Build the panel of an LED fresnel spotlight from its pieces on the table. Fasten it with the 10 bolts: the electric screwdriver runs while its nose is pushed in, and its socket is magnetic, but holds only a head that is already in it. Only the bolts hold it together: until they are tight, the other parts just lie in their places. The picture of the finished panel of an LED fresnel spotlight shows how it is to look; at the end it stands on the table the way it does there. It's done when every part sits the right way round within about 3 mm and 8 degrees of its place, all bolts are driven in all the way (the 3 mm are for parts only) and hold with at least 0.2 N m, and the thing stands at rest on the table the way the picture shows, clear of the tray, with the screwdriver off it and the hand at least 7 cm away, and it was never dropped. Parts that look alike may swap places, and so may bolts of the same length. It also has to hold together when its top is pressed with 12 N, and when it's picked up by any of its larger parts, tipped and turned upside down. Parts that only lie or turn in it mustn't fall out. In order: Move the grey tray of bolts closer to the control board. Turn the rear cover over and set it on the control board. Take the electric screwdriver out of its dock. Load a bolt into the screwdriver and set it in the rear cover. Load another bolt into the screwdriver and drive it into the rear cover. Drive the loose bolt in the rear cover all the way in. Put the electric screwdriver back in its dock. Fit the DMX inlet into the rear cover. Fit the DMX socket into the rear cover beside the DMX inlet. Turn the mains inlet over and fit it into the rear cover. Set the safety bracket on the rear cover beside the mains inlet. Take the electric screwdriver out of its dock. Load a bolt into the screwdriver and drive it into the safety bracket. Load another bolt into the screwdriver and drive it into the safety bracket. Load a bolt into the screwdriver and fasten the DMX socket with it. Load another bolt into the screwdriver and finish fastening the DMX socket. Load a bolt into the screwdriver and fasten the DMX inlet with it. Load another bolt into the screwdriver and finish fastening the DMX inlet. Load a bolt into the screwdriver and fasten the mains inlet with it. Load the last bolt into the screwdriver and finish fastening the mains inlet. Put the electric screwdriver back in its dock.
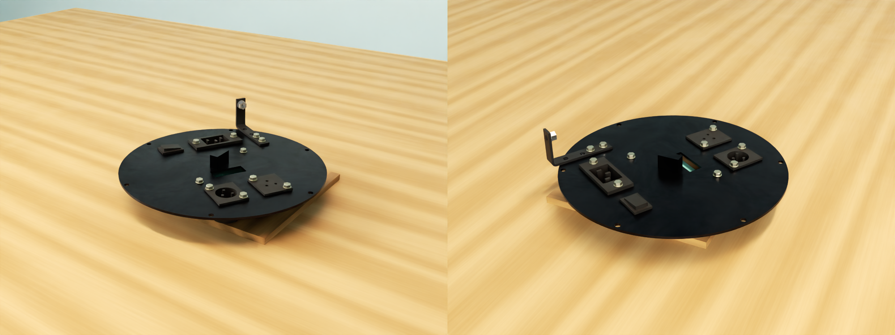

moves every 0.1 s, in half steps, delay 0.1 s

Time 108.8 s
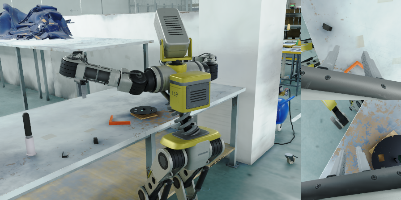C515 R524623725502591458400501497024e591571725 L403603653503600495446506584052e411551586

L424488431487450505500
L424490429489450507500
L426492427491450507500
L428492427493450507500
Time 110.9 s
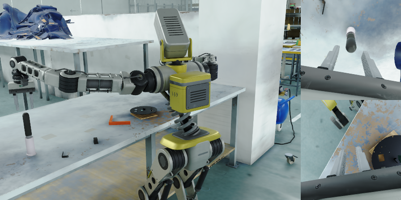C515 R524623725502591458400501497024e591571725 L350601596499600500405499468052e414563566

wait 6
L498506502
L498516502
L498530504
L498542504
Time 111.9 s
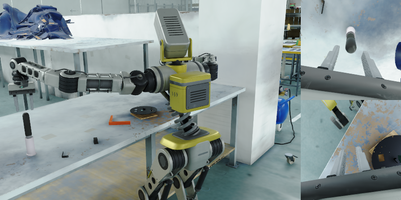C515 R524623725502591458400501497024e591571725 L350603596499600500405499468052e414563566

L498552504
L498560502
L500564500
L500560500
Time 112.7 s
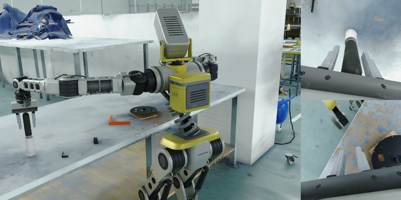C515 R524623725502591458400501497024e591571725 L349625597499600500405499468052e414568564

L500508500
hold
L500502500
L500502500500500500460
L500502500500500500460
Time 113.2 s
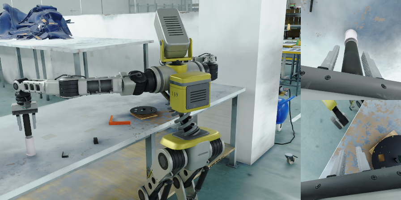C515 R524623725502591458400501497024e591571725 L349626597499600500405499468052e414568564

L500502500500500500460
L500502500500500500469
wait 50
L500496500
L500488500
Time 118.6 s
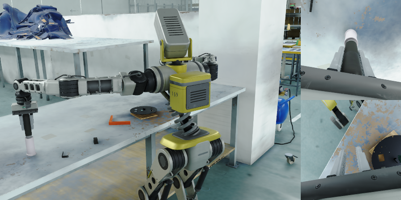C515 R524623725502591458400501497024e591571725 L349626597499600500405499468031e414569564

L500474500
L500460500
L498446500
L500438500
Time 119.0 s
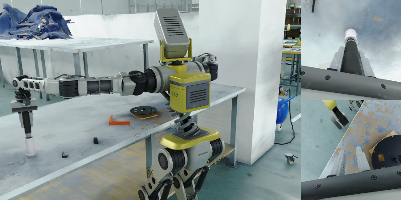C515 R524623725502591458400501497024e591571725 L349620597499600500405499468031e414567564

L500434502
L500434500
L507436509500504500500
L514438520500510500500
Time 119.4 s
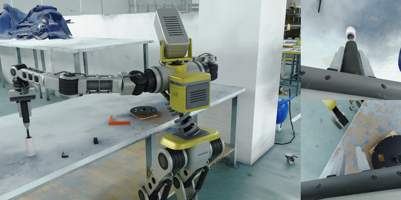C515 R524623725502591458400501497024e591571725 L349608597499600500405499468031e413565566

L526442535500516500500
L538448551500524500500
L551458564500530500500
L558468575500534498500
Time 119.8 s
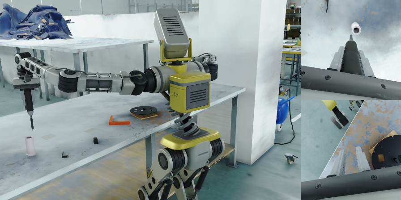C515 R524623725502591458400501497024e591571725 L355596604499600500402499479031e413562567

L561478578500536498500
L561488578500536500500
L561496580500536500500
L561500580500536498500
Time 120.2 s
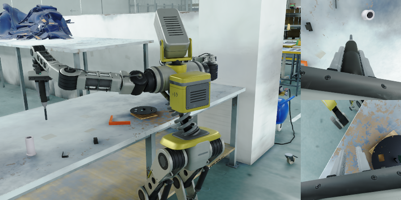C515 R524623725502591458400501497024e591571725 L367591621499600500400499506031e413560570

L556506575500532498500
L549508564500528500500
L537508547502522500500
L523506529502514500500
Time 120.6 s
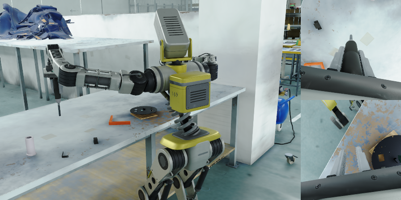C515 R524623725502591458400501497024e591571725 L381592638499600500405499532031e411557576

L510504515
L504500504500502498500
hold
L500498500
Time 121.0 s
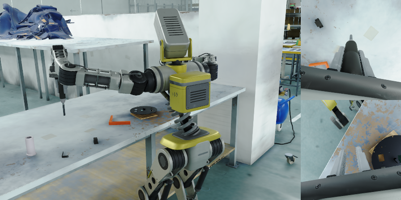C515 R524623725502591458400501497024e591571725 L383593641500600501407499536031e411557577

L500498500
hold
R502500500 L500498502 B500500496
R508500501500502500500 L503498510500502502500 B500500489
R518500502500504500500 L505498523500504502500 B500500481
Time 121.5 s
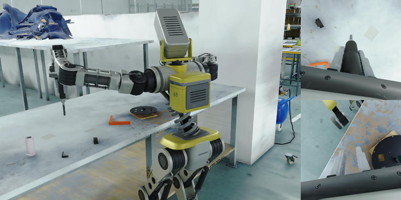C515 R524623725502591458400501497024e592571725 L383593642500600501407499537031e411557578

R526500503500506500500 L508496533500506500500 B500500473
R528500501500508500500 L510496535500506500500 B500500465
R526500501500508502500 L512498536500506500500 B500500458
R526500499500506502500 L512498534500506500500 B500500452
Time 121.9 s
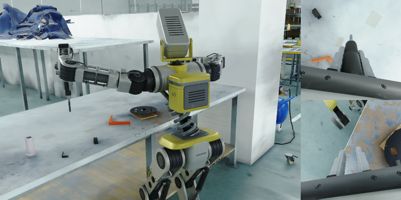C515 R538623725497591459400501510024e606571718 L387593660499600501412499547031e408555593

R525500497498506500500 L512498532500508500500 B500500446
R523500497498506500500 L513498528500506500500 B500500440
R521500496500504500500 L515498526500506500500 B500500435
R521500494500504500500 L515498524500506502500 B500500430
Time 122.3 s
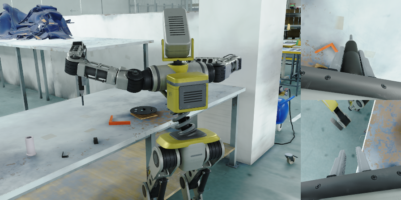C515 R561623722487591460405500530024e627572703 L401593690500600501424500565031e408553620

R519500494500504500500 L516498520 B500500426
R517500494500504500500 L514498518502504500500 B500500423
R513500495500504500500 L512498514 B500500421
R509500495 L511498509500502500500 B500500419
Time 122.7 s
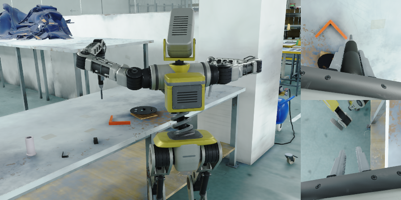C515 R589623712478591464415500553024e648572677 L425593722500600501443499582031e415552652

R507500495500502500500 L509496507500502500500 B500500417
R507500495 L507496505 B500500417
B500500418
R500500500 B500500420
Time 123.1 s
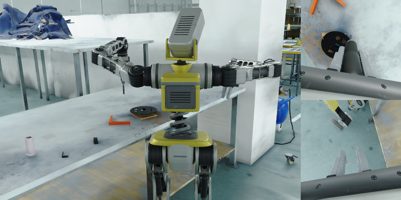C515 R616623692468591473435500576024e663572637 L463593750500600501470499595031e435552689

R498500504 L496500498 B500500421
R496500504 L492498497 B500500424
R495500505500498500500 L488498497500498500500 B500500428
R493500509500496500500 L485498494 B500500432
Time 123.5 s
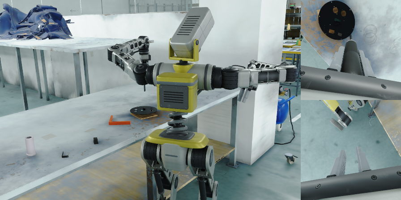C515 R631623674463591480452500588024e665572614 L493593762500600501490499600031e450552705

R493500511 L481498494500496500500 B500500437
R492500513498496500500 L478498495500496500500 B500500442
R492500515500496500500 L476498495500496500500e483498490 B500500448
R492500517500494500500e499492522 L472498497500494500500 B500500454
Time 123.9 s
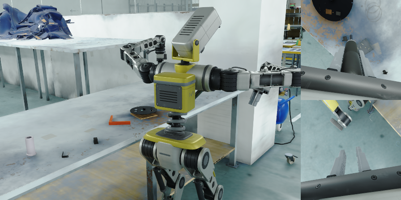C515 R640623657460591486468500595024e663572593 L519593767500600501507499600031e467553719

R492498519500494500500 L470496496500494500500 B500500462
R491500523500494498500 L466498498500494500500 B500500469
R491502525500494500500 L464500498500494500500 B500500476
R491500525500494500500 L464498498500494500500 B500500484
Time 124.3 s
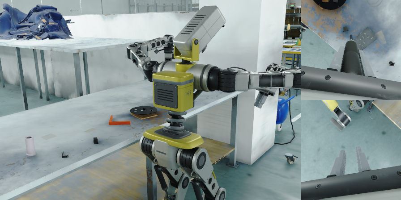C515 R643623648460591489476501597024e660571582 L532593768500600501515499599031e475553726

R491500525500494500500 L462498498500494500500 B500500492
R491500525500492500500 L462498499500492500500 B503500498
R491498521500494500500 L468498498500494500500 B511500500
R494500513500496500500 L480498500500496500500 B523500500
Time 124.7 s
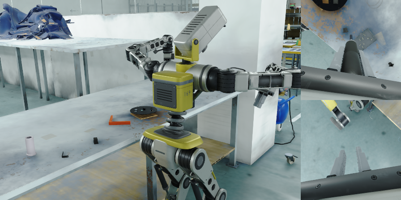C515 R643623652460591488473500596024e661571588 L527593768501600501512499599031e472556726

R499502508 L494500501 B534500500
B544500499
B552500499
B558500499
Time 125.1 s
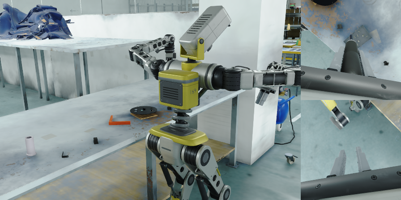C515 R651623663460591488472500596024e669571598 L535593778501600501511499599031e480556734

B562500499
L500498500 B565500499
B566500500
L498498500 B565500500
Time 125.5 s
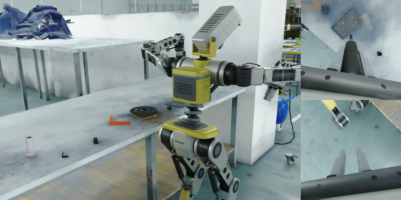C515 R670623682460591488472500596024e687571617 L554593797501600501512499599031e499556754

L500498500 B561500499
B555500499
B548500499
B540500499
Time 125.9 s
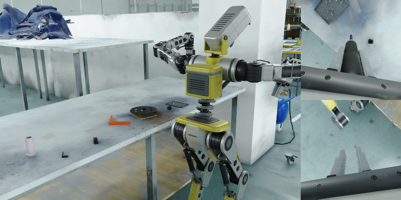C515 R689623701460591488472500596024e706571636 L573593817501600501512499599031e518556774

B530500500
L496496498 B519500500
B508500500
R498498500 L496496498 B501500503
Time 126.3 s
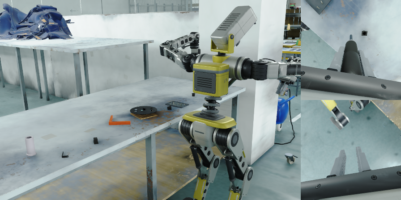C515 R699623712459591488472501596024e716571646 L583593828500600501512499599031e528556784

R497498506500498500500 L490498497500498500500 B499500508
R494500513500496500500 L482498498500496500500 B500500515
R492500517500494500500 L474498499500496500500 B501500522
R492500519500494498500 L468498496500494500500 B501500529
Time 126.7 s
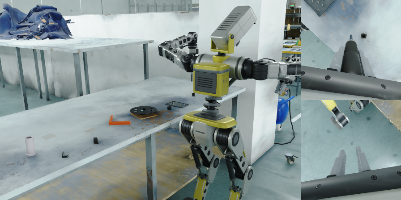C515 R697623715460591486469500595024e716571651 L577593827501600501508499600031e523557782

R491500521500494498500 L468498494500494500500 B500500535
R489500521500496500500 L470498494500494500500 B500500540
R488500519500496500500 L471498492500494500500 B500500546
R488500517500494500500 L473498493500494500500 B500500552
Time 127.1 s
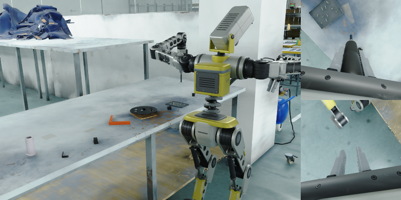C515 R690623730463591481455501589024e716571669 L555593823500600501494499600031e508560771

R488500517500494500500 L473498493 B500500557
R488500515500496500500 L475498491498496500500 B500500561
R490500513502496500500 L479498489498494500500 B500500565
R489498511502496500500 L481498488 B500500570
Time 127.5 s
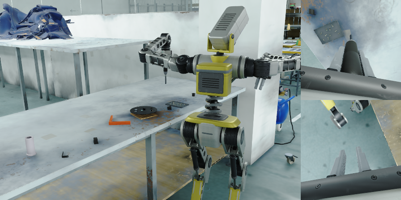C515 R675623749468591473438501578024e713572695 L524593812501600501473499596031e490562753

R489500509500496500500 L481498488500496502500 B500500574
R489500509500496500500 L483498488 B500500576
R491500507 L487498490500496500500 B500500578
R491500505500498500500 L489498491 B500500581
